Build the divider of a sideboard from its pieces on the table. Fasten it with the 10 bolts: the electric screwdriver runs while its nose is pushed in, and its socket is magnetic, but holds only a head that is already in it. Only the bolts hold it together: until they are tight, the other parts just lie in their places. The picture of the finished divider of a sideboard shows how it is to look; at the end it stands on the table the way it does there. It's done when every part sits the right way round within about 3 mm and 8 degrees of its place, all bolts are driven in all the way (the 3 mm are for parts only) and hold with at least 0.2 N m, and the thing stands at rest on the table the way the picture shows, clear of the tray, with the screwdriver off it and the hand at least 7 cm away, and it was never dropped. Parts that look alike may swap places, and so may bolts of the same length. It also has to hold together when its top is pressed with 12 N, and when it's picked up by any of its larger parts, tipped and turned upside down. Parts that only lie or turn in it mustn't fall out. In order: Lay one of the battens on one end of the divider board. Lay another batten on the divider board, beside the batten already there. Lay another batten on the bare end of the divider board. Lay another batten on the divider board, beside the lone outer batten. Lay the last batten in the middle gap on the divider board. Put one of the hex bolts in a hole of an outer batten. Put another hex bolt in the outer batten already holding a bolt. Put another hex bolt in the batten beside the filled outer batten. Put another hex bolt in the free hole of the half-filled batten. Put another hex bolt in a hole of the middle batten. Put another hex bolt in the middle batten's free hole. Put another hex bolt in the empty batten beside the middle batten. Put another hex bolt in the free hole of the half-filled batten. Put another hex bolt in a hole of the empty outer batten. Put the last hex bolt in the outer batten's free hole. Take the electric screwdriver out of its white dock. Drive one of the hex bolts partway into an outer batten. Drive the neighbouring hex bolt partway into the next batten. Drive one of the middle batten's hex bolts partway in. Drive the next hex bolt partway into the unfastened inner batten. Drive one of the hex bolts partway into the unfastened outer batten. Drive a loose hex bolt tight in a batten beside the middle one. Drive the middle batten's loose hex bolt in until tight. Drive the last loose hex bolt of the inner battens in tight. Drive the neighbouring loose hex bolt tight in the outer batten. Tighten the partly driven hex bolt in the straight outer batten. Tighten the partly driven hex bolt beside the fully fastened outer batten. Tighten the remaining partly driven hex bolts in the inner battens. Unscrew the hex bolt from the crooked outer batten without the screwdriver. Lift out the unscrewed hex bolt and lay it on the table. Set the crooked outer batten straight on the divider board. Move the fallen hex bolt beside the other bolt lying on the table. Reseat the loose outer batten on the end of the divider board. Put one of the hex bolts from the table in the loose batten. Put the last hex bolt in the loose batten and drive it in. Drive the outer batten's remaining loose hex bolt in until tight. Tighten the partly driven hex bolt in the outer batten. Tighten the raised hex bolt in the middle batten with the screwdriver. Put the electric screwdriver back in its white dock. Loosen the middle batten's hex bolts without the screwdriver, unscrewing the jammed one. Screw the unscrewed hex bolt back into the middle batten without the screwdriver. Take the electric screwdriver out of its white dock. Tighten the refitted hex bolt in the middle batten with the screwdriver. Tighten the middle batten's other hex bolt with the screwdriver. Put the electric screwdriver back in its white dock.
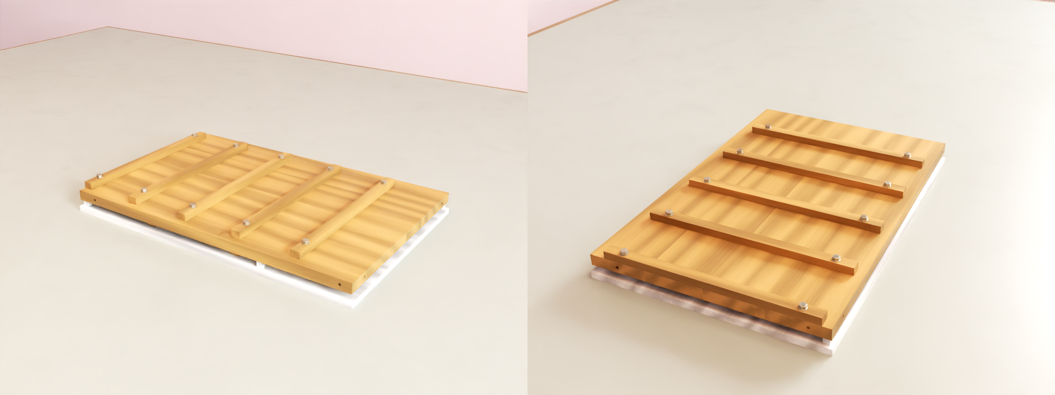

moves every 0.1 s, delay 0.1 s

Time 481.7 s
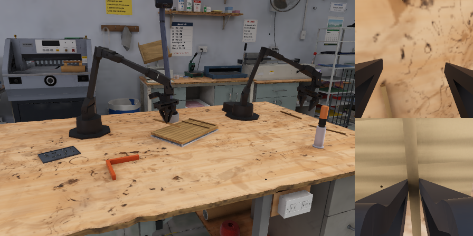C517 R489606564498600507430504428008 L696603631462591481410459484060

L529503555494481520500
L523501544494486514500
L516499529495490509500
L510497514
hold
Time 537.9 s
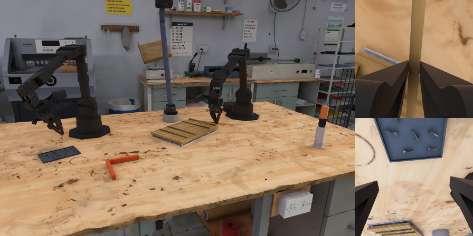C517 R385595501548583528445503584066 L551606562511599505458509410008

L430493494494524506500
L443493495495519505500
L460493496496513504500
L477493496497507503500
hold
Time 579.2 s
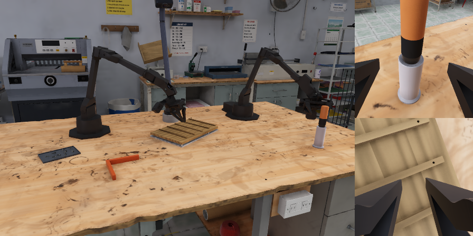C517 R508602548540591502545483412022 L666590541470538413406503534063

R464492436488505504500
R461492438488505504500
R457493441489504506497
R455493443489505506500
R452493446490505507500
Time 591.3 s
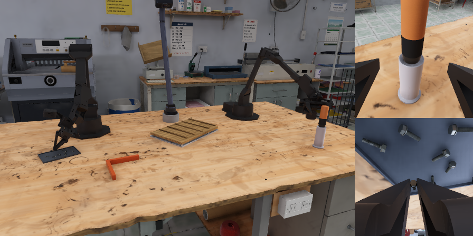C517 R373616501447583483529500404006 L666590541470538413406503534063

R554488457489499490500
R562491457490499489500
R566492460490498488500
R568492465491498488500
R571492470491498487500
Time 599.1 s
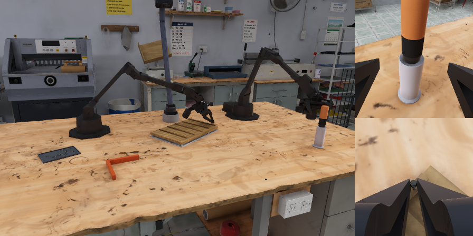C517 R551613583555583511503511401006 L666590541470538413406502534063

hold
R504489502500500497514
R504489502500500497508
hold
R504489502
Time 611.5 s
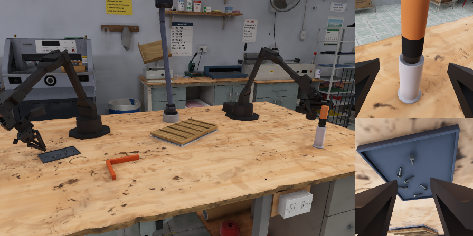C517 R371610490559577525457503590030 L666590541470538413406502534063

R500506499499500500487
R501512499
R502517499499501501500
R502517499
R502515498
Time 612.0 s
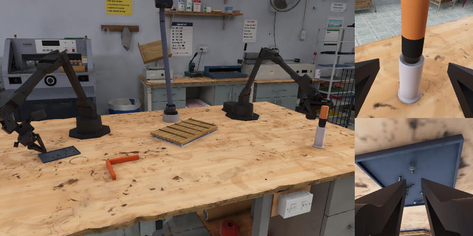C517 R371614490559577525458503590014 L666590541470538413406502534063

R502511498
R501507498
R500502498
R498499497498500501500
hold
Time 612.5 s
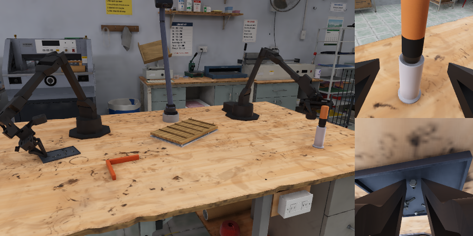C517 R371618490559577525458503591014 L666590541470538413406502534063

R498497497498500502486
hold
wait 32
R498492497498500501500
R498487495497500502500
R499479495496499502500
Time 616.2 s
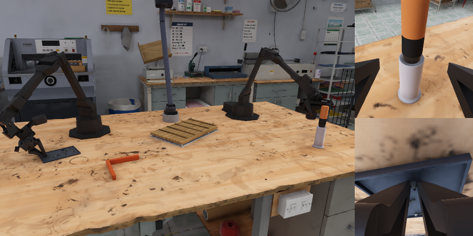C517 R371618490558578525458503591006 L666590541470538413406502534063

R501470494
R512466494494494504500
R526468495492488506500
R544473495489481509500
R558479496487475511500
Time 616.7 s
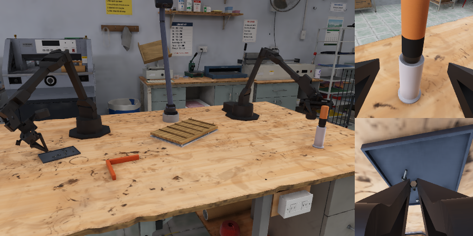C517 R375611490554580526452504587006 L666590541470538413406502534063

R565482498485472511500
R568483500483470511500
R567482503482470509500
R566482506481470508500
R565482510481470506500
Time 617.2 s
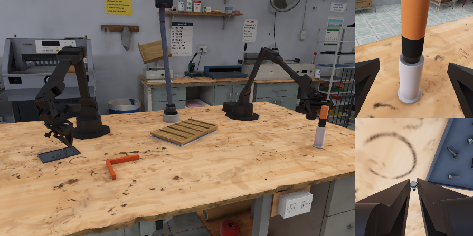C517 R401606490531591527421509561006 L666590541470538413406502534063

R565483513480470505500
R565483516480470503500
R565483518480470502500
R563483521480471500500
R562483524480471499500
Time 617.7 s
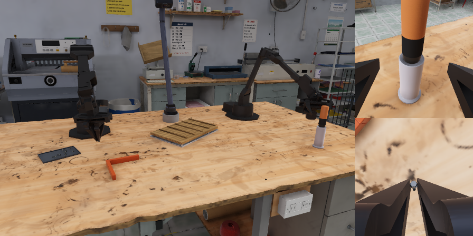C517 R427602496517598515403513521006 L666590541470538413406502534063

R561483527481471498500
R560483530481471497500
R556484535482471496500
R552485540484472495500
R547489546486472495500
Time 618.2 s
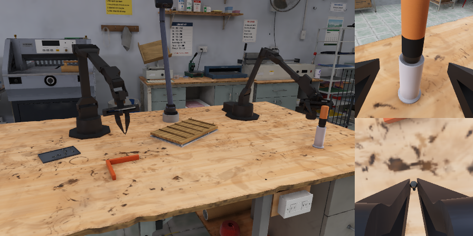C517 R453599511516599497405515474006 L666590541470538413406502534063

R543492550488472495500
R540495554488471495500
R539496555489471494500
R539498556490472494500
R540501557491472494500
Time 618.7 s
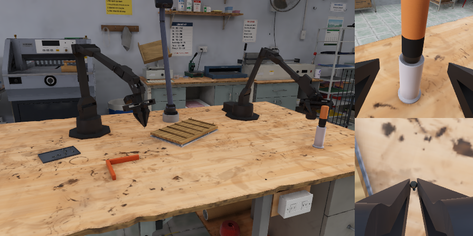C517 R469599532523597492423513438006 L666590541470538413406502534063

R541501556491473494500
R543500556491473493500
R544499555492474492500
R545496555493475491500
R545495555493476490500
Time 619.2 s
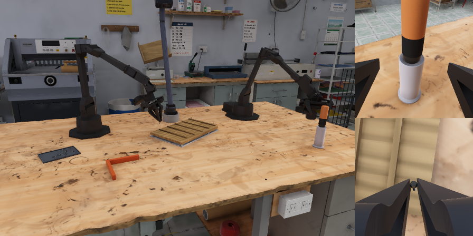C517 R482601553532594492449510415006 L666590541470538413406502534063

R545495556494477489500
R545495557494478489500
R546495558495478488500
R546495558495479488500
R546494557496480487500
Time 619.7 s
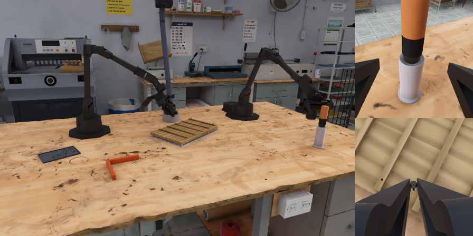C517 R498602575545589497478508403006 L666590541470538413406502534063

R543496553497482488500
R538498546498484489500
R529504533499487491500
R518509518500489494500
R511509507
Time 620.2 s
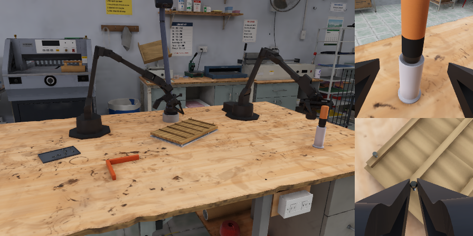C517 R511605593554584505502505400006 L666590541470538413406502534063

R507505502501496497500
hold
hold
hold
hold
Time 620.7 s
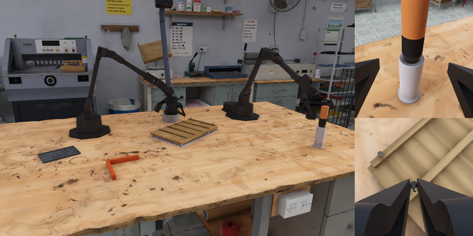C517 R512608595555583509507505400006 L666590541470538413406502534063

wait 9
R502498499
R502500499501499499500
R502503499502498499500
R502505499502497499500
R502506499502497499500
R502506499502498499500
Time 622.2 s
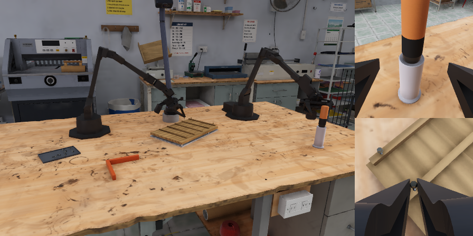C517 R512610595555583511511506401006 L666590541470538413406502534063

R502505499502498498500
R503503498
R504501498
R506498499
R507496500500500498500
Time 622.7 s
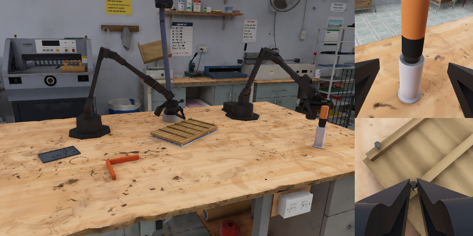C517 R513612595555582514513508401006 L666590541470538413406502534063

hold
R508493500
hold
hold
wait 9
R507492500501500497514
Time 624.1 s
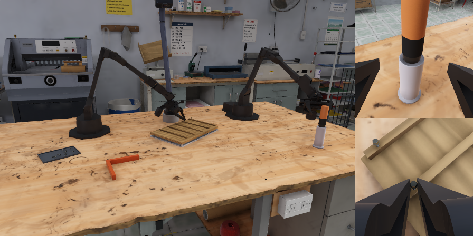C517 R513613595555583514514508401006 L666590541470538413406502534063

R507492500501500497508
hold
hold
hold
hold
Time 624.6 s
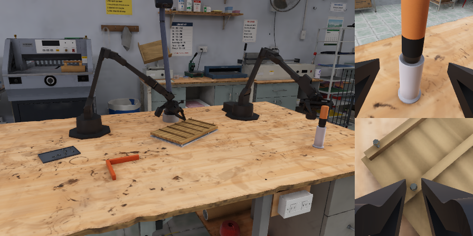C517 R513613595555582514514508401014 L666590541470538413406502534063

R505489499
R503486498
R499478498500501497505
R495468498500500497500
R491457494499499497500
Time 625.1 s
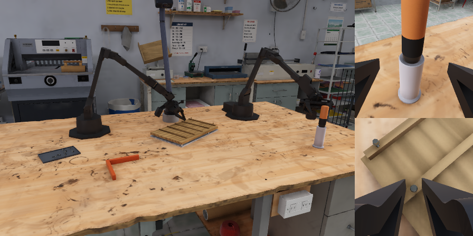C517 R513613595554583514514508401019 L666590541470538413406502534063

R489450489497498496500
R489454475493497496500
R490465457489496496500
R490478442485495497505
R489487432482495497500
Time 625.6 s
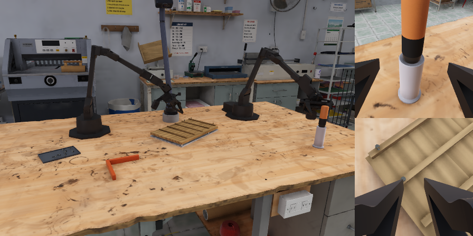C517 R508601589555583511517501402019 L666590541470538413406502534063

R487491429481495498500
R484492430480494499500
R480492431480494500500
R476492432480494501500
R472493433481494502500
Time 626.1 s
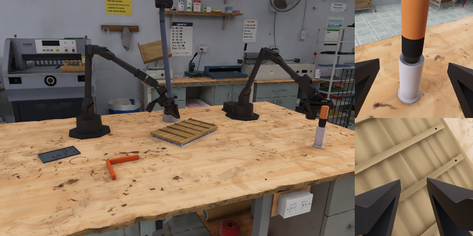C517 R502602562553585494526477406024 L666590541470538413406502534063

R469493434481494503500
R465494437482494504500
R463495439482494506500
R459495442482494507500
R457495444483494508500
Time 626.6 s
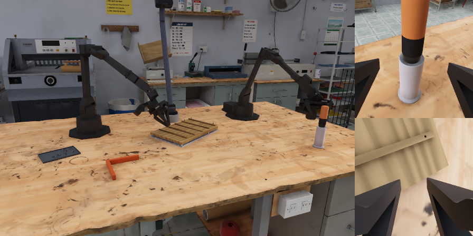C517 R487604534546585475539456419024 L666590541470538413406502534063

R453495447484494509504
R451495450485494510500
R448496453485495510500
R446496456486495511500
R443497459487495512500
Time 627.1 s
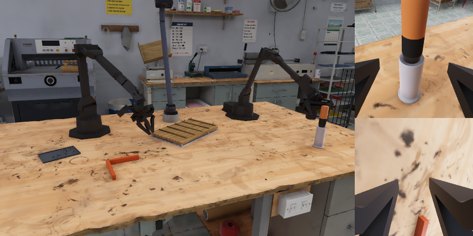C517 R470606515535586463553449432028 L666590541470538413406502534063

R440497463488495513500
R437497467489495514500
R435498472490495515503
R433499476491496515500
R432500481492496516496
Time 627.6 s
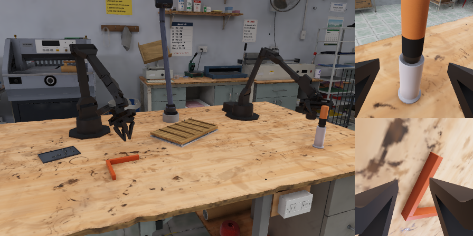C517 R443608500519585452570454445031 L666590541470538413406502534063

R431500485493496516497
R431500490494496517500
R430501495495497517500
R430501501496497517500
R430501507498497517500
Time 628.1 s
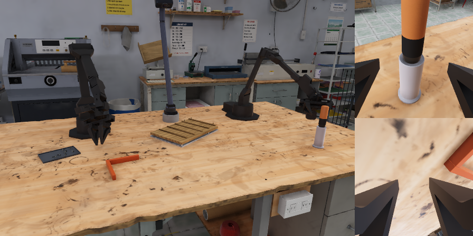C517 R417610495502585447581467452028 L666590541470538413406502534063

R430501512499497517500
R434502517500498517505
R439503520501499516500
R453503518501499512500
R470501512500499508497
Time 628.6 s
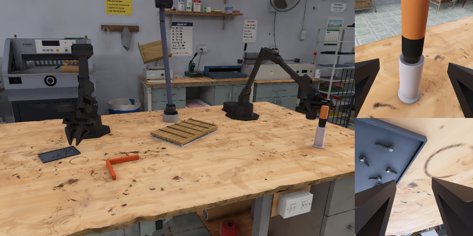C517 R390612500483583447589489455033 L666590541470538413406502534063

R485499506
hold
hold
hold
hold
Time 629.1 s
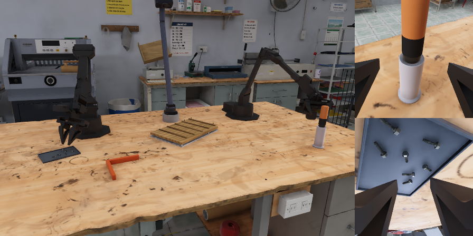C517 R382612504478582448589494454030 L666590541470538413406502534063

hold
hold
hold
hold
hold
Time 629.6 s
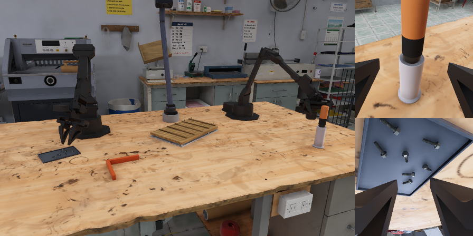C517 R382612504478582448589494454030 L666590541470538413406502534063

hold
hold
hold
hold
hold
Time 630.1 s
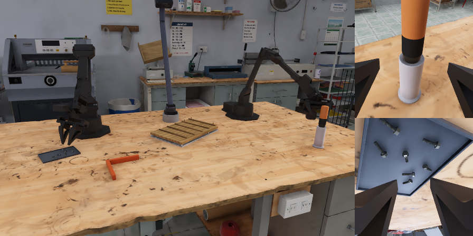C517 R382612504478582447589494454030 L666590541470538413406502534063

hold
hold
hold
hold
hold
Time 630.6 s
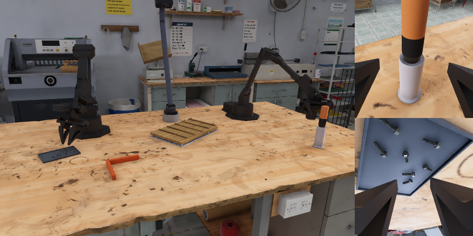C517 R382612504478582447589494454030 L666590541470538413406502534063

hold
hold
hold
hold
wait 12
R499499500500498501497
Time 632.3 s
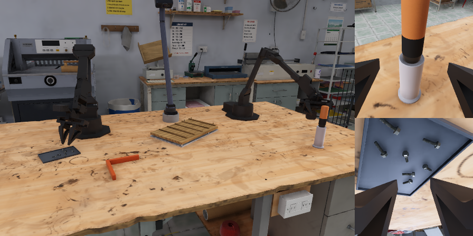C517 R382612504478582447589494454030 L666590541470538413406502534063

R501501499500499501507
R502504498500500500489
R501510499500500501500
R499516500501500502489
R497517501
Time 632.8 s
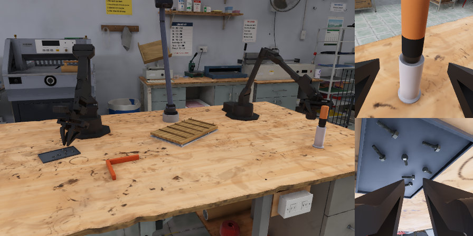C517 R382614503477582448588494452015 L666590541470538413406502534063

R498516501501497503500
R499512500
R499510500
R500507500500498501500
R500505500
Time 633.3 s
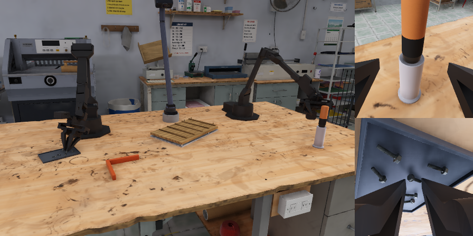C517 R381619503476582448588496453014 L666590541470538413406502534063

R499504501
R500503502
hold
R500503503501499500485
hold
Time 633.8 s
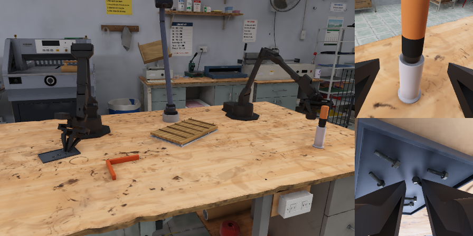C517 R381620503476581447588496453015 L666590541470538413406502534063

hold
hold
hold
hold
R502503503502498501500
hold
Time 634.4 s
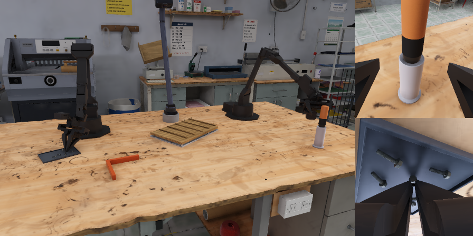C517 R381620503476581447588495452002 L666590541470538413406502534063

hold
hold
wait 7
R502502501501498500514
R504502499500500499510
R504501498
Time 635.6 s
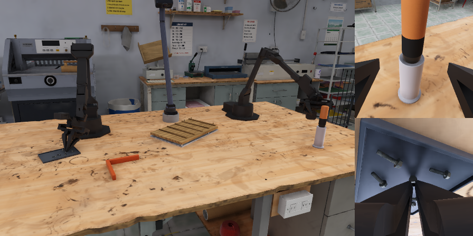C517 R381620503476582447588496453004 L666590541470538413406502534063

hold
R501498498499501499500
R501493495498501499500
R501486494498500500510
R500478495
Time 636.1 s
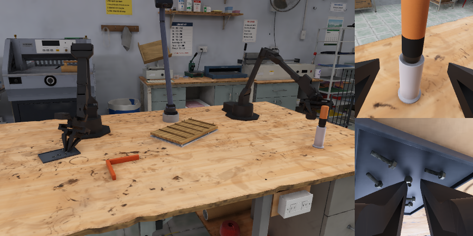C517 R382620503476582447588495453012 L666590541470538413406502534063

R500473496498499500515
R500473497499500499500
R500479498
hold
hold
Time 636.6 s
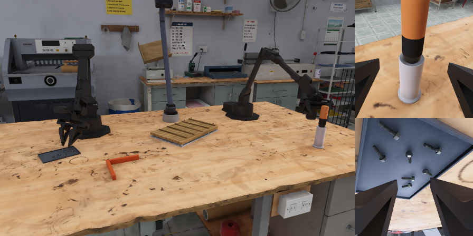C517 R382614503477582448589496455030 L666590541470538413406502534063

hold
hold
hold
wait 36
R500494496
hold
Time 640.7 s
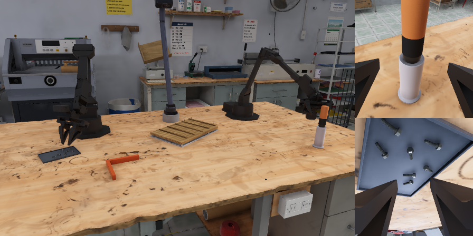C517 R382613504477582448589496454030 L666590541470538413406502534063

hold
hold
R500494496498499500500
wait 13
R500494495
R501491495
R502487495498499500505
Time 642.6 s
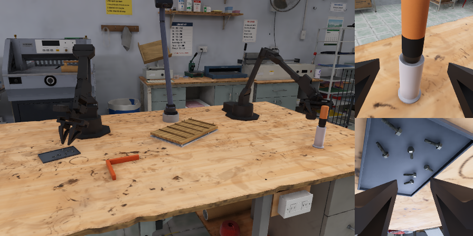C517 R382613504477583448588495454030 L666590541470538413406502534063

R500479494499502500500
R497472492500508498515
R492470489503518496500
R487471486505528495519
R483474484506534495500
